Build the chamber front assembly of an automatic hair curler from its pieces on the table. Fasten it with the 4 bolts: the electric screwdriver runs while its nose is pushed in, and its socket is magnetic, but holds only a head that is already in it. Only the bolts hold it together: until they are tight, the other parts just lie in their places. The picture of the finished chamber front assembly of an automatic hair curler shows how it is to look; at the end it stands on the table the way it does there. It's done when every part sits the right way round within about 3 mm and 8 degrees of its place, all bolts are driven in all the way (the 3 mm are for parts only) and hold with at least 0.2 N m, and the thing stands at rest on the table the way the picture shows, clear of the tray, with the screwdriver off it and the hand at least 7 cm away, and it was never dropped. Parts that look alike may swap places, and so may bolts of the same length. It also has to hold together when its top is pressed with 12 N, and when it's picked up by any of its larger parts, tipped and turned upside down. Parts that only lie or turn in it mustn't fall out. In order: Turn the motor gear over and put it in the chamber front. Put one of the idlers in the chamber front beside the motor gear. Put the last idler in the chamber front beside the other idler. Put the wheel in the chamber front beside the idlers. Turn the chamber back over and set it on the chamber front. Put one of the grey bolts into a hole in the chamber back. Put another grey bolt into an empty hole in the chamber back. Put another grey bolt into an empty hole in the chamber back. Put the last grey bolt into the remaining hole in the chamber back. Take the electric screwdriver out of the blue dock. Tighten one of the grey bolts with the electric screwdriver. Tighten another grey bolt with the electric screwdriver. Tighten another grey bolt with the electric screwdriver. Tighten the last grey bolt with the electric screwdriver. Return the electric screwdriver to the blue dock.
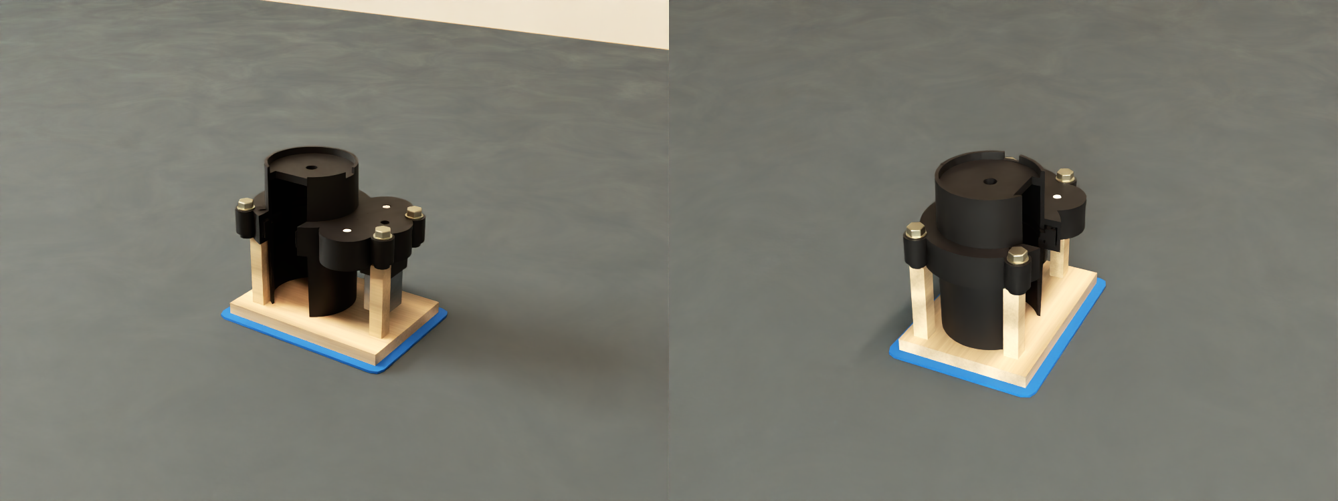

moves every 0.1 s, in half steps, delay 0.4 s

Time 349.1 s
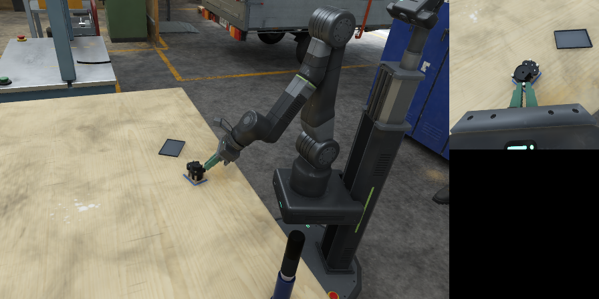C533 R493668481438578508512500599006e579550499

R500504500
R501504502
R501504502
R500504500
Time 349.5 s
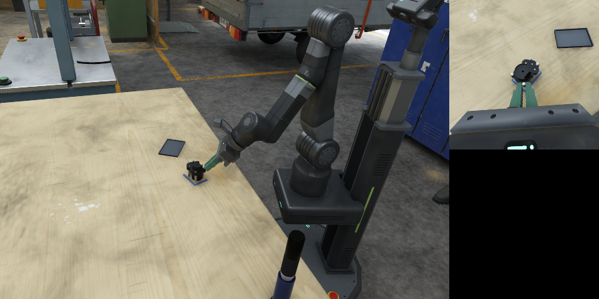C533 R493669481438578507512500599006e578550499

R500504500
hold
R503502501
R502504499
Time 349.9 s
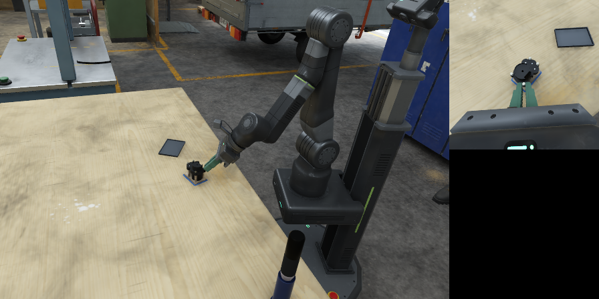C533 R493670481438578507512500599006e577550498

R500500500
hold
hold
hold
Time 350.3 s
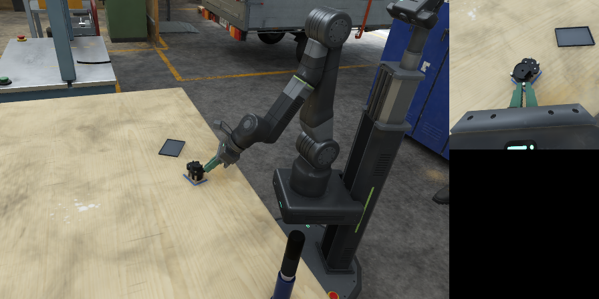C533 R493670481438578508512500599006e576550498

hold
hold
hold
hold
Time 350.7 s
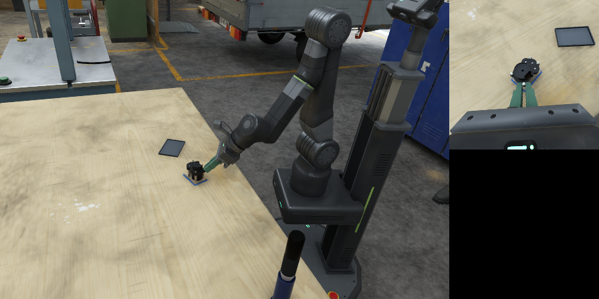C533 R493670481438578507512500599006e577550498

R502500499500500500514
R502500499500500500506
hold
hold
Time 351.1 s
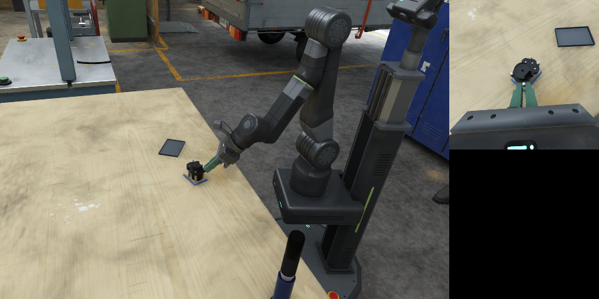C533 R493670481438578508512500599006e577550498

hold
hold
hold
hold
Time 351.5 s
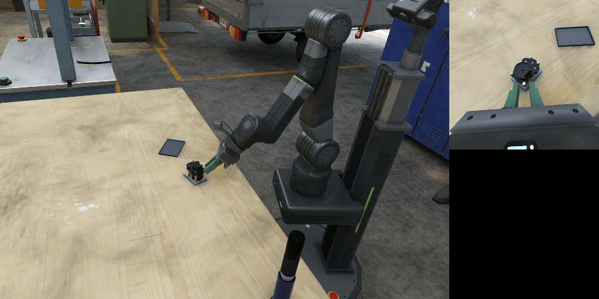C533 R493670481438578508512500599019e577550498

hold
hold
hold
hold
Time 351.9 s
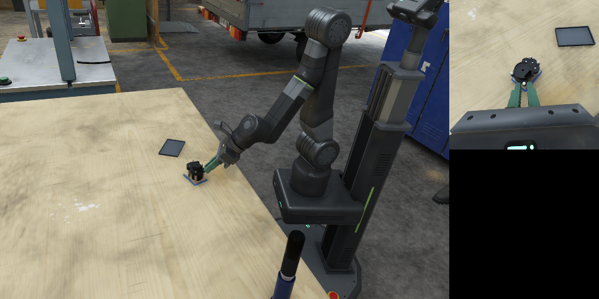C533 R493670481438578508512500599012e577550498

hold
hold
hold
hold
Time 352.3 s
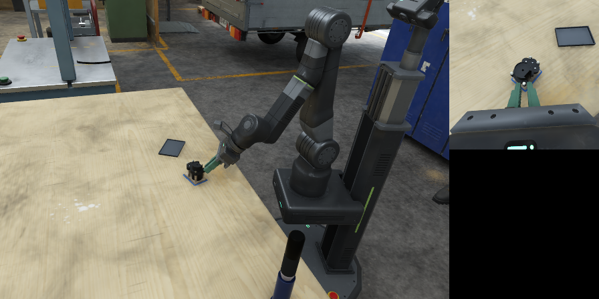C533 R493670481438578508512500599012e577550498

hold
hold
hold
hold
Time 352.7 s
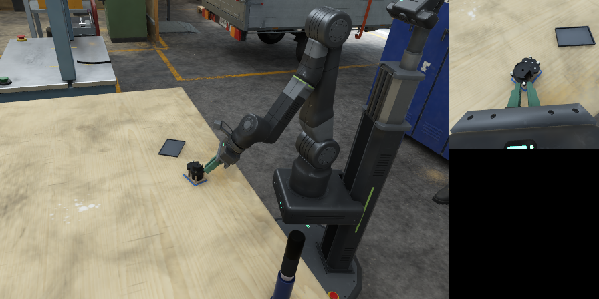C533 R493670481438578508512500599012e577550498

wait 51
R501496502
R499480503
R499458503
R499436503
R500422500500500500540
R506418487501500497540
